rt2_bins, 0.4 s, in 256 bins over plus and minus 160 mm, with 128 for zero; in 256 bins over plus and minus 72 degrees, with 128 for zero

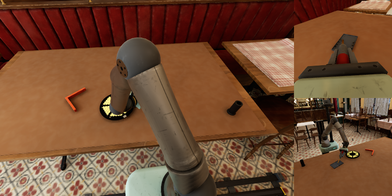R 521 79 63, 60 -70 -38, -76 -65 0, 30. Base. Camera 9 141 652, 63 -7 -77, -12 -99 0

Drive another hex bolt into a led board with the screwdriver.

0 144 125 120 127 127 128 255 128 128 128
